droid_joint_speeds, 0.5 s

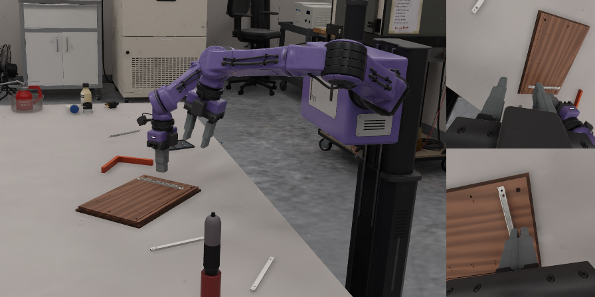R joints 89 24 76 72 -60 -90 -63, 587 -115 61, 1 0 -100, -67 -74 0, 3. L joints 120 42 64 102 86 79 -99, 537 134 223, 18 -18 -97, 73 -63 25, 44. Torso joints 706. Base. Camera 872 1626 667, -25 -92 -29, -97 25 4

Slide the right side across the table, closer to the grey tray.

[0.05, 0.20, -0.14, 0.52, -0.16, 0.16, 0.26, 1.00, -0.55, -0.14, 0.14, -0.63, 0.09, -0.62, 1.05, 0.75, -0.008, 0.000, 0.000, 0.000]
